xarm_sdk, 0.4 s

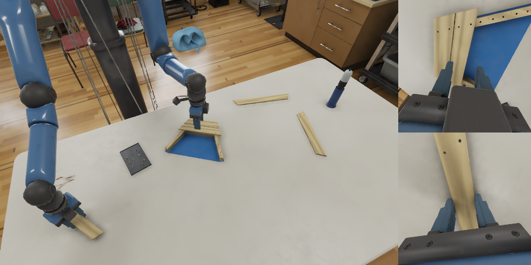R 602 -304 24, 0 0 -100, -59 81 0, 38. L 403 269 92, -1 0 -100, 81 -58 0, 44. Base. Camera 1053 52 832, -61 20 -76, 38 92 -6
right.set_servo_cartesian([601.5, -304.3, 24.2, -179.9, 0.1, -143.7])
right.set_gripper_position(345)
left.set_servo_cartesian([403.4, 269.2, 91.8, -179.8, 0.5, 54.5])
left.set_gripper_position(399)
base.move(0.0, 0.0, 0.0)

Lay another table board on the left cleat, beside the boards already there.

right.set_servo_cartesian([601.4, -304.2, 59.8, -180.0, 0.1, -143.7])
right.set_gripper_position(0)
left.set_servo_cartesian([403.6, 269.3, 91.6, -179.8, 0.5, 54.5])
base.move(0.0, -0.1, 0.0)
